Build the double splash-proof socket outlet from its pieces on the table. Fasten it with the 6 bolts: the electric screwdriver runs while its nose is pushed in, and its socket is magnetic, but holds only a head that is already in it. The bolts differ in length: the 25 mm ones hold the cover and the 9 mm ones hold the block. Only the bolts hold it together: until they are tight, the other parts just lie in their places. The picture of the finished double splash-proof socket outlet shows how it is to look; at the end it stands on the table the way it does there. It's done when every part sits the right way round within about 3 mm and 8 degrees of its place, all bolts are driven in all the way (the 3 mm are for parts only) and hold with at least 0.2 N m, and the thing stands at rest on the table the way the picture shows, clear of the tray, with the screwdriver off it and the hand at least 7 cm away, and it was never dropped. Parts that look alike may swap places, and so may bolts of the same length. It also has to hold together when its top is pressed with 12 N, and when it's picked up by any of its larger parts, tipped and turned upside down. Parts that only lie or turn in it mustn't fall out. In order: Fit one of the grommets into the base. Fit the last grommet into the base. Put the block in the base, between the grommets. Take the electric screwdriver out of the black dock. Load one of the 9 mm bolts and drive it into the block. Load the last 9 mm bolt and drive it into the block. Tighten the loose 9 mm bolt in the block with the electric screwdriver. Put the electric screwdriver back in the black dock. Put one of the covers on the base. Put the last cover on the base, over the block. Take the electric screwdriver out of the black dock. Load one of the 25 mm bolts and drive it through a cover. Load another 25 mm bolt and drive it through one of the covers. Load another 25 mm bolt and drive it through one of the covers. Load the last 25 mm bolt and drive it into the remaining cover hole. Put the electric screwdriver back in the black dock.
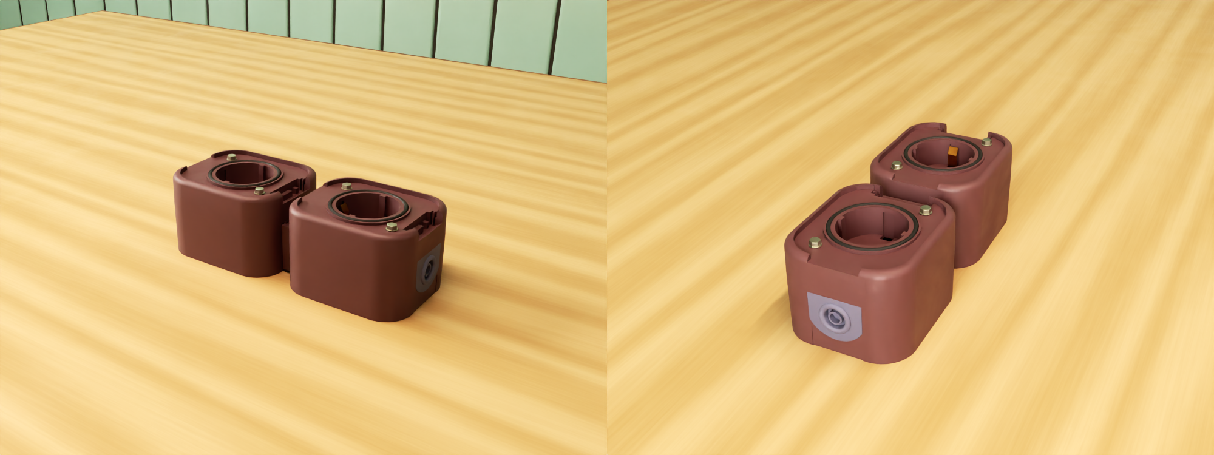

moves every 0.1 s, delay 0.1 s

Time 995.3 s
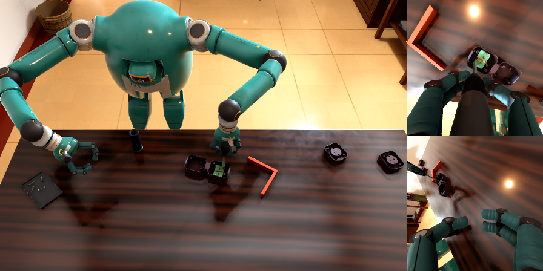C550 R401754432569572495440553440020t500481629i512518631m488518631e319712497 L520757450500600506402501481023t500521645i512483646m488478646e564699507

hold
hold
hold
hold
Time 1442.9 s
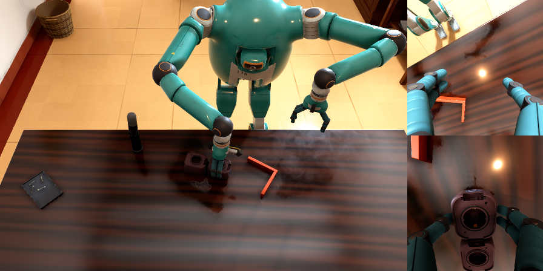C550 R515780448499600500474499404077t500453646i512546646m488546647e463707500 L604754483500600500587500451101t500560646i512441647m488441647e669683517

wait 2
R500499500
R500497500
R500492500
R500486500
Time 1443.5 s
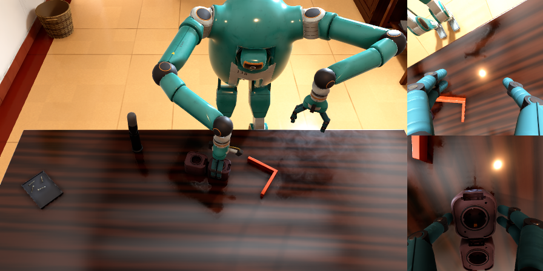C550 R515779448499600500474499404080t500451646i512548646m488548647e463707500 L604754482500600500587500451101t500560646i512441647m488441647e669683517

R500481500
R500477501
R501477500
R501480500
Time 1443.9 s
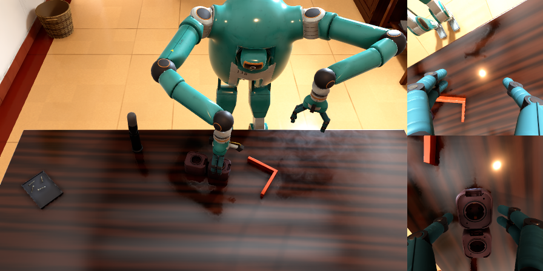C550 R515771449500600499474499404080t500451646i512548646m488548647e462703500 L604754482500600500587500451101t500560646i512441647m488441647e669683517

R501489501500500500500
hold
R499500500
hold
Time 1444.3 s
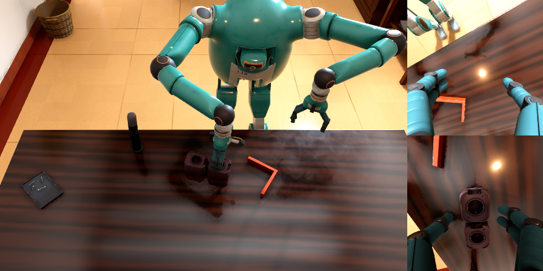C550 R516766449500600499474499404080t500451646i512548646m488548647e462700500 L604754483500600500587500451101t500560646i512441647m488441647e669683517

hold
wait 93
B500498500
B501495500
L499500500 B502492500
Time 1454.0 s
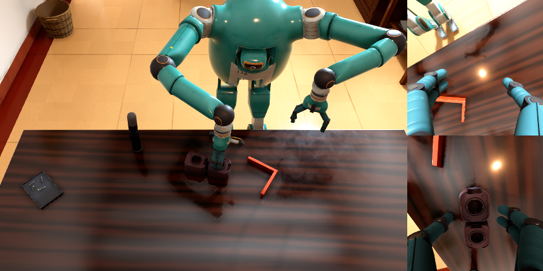C550 R515766449499600499473499404080t500451646i512548646m488548647e462700500 L604754483500600500587500451101t500560646i512441647m488441647e669683517

B502490500
B502487500
B503484500
B504481500
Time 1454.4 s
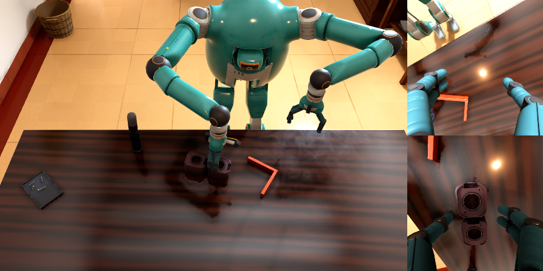C550 R511766448499600499473499404080t500451646i512548646m488548647e457700500 L599754482500600500587500451101t500560646i512441647m488441647e664683516

B504479500
B505477500
B505474500
B505472500
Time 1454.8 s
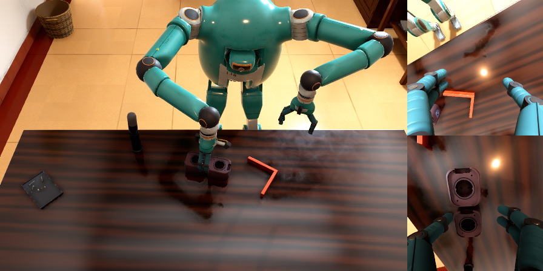C550 R502766446499600499473499404080t500451646i512548646m488548647e448700498 L590754480500600500587500451101t500560646i512441647m488441647e655683514

L499500500 B506470500
B506468500
B506466500
B507465499
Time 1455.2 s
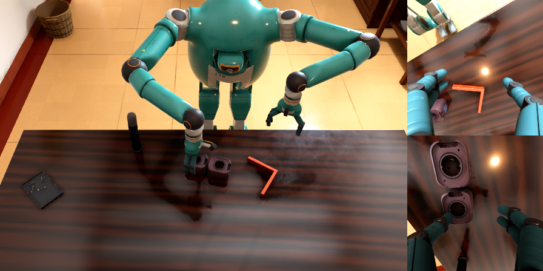C550 R489766444499600499473499404080t500451646i512548646m488548647e435700495 L577754478500600500587500451101t500560646i512441647m488441647e642683512

B507464499
B507463500
B508462500
B508462500
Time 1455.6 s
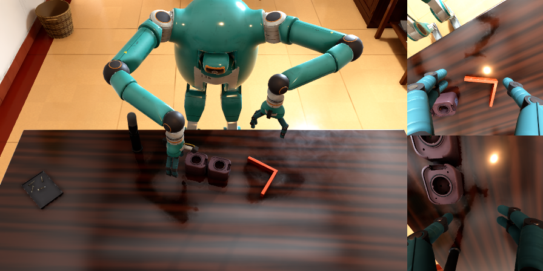C550 R473766441500600499473499404080t500451646i512548646m488548647e419700493 L561754475500600500587500451101t500560646i512441647m488441647e626683509

B507461500
B507461500
B508460500
B508461500
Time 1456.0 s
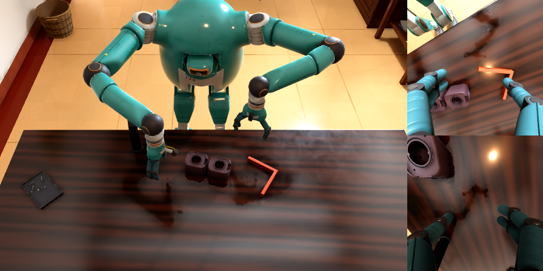C550 R455766438499600499473499404080t500451646i512548646m488548647e402700489 L544754471500600500587500451101t500560646i512441647m488441647e609683506

B508462500
B507462500
B507463500
B507464500
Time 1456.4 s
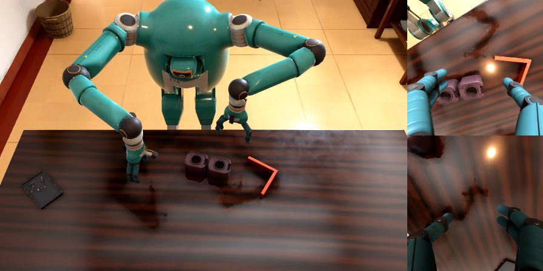C550 R438766434499600499473499404080t500451646i512548646m488548647e385700486 L527754468500600500587500451101t500560646i512441647m488441647e592683502

B507465500
B506467500
B506468499
B506470499
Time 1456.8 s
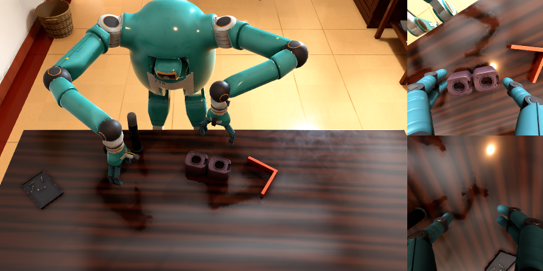C550 R423766431500600499473499404080t500451646i512548646m488548647e369700483 L511754465500600500587500451101t500560646i512441647m488441647e576683500

B505472500
B505475500
B505477500
R501500500 B504479500
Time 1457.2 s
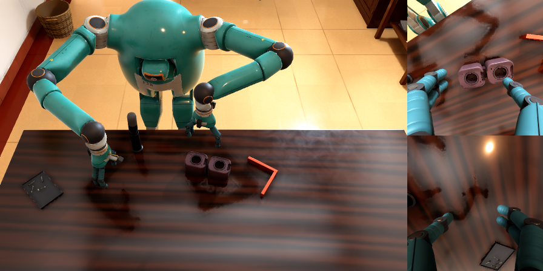C550 R410766429500600499473499404080t500451646i512548646m488548647e357700481 L498754463500600500587499451101t500560646i512441647m488441647e564683497

B503481500
B503484500
B503487500
B502490500
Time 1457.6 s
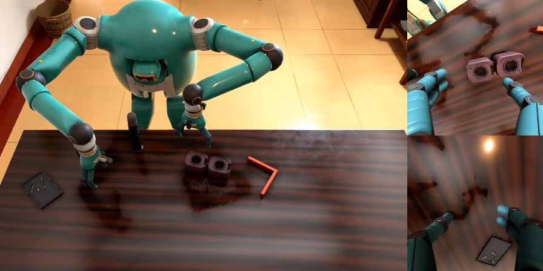C550 R402766428500600499473499404080t500451646i512548646m488548647e349700480 L490754461500600500587499451101t500560646i512441647m488441647e555683496

B501492500
B501495500
hold
hold
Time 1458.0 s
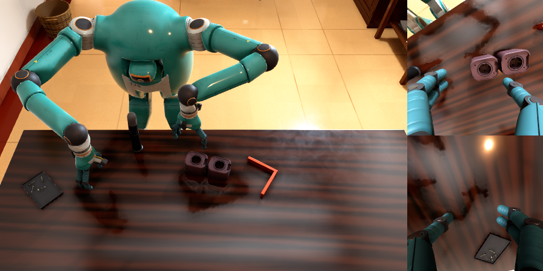C550 R398766427500600499473499404080t500451646i512548646m488548647e345700479 L486754461500600500587499451101t500560646i512441647m488441647e552683495

hold
hold
hold
hold
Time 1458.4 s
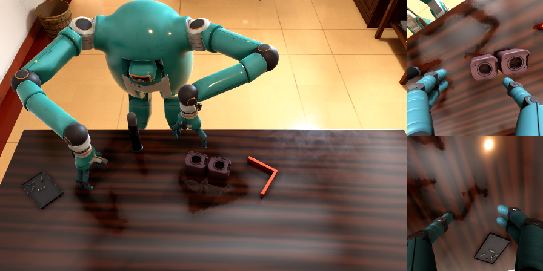C550 R398766427499600499473499404080t500451646i512548646m488548647e345700479 L487754461500600500587500451101t500560646i512441647m488441647e552683495

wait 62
Rt500498501i500502501m500502501
Rt500491502i500509502m500509502
Rt500483502i500517502m500515502
Rt500480500i500518501m500517501
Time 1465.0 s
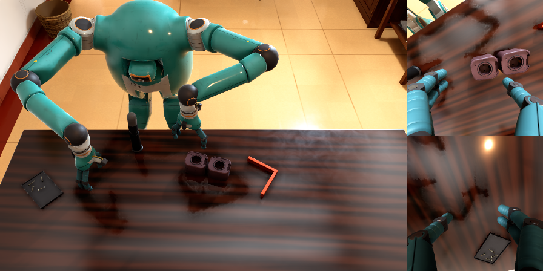C550 R398766427499600499473499404086t500448647i512551647m488551648e345700479 L487754461500600500587500451101t500560646i512441647m488441647e552683495

Rt500483498i500517498m500518498
Ri500510498
Rm500506498
hold
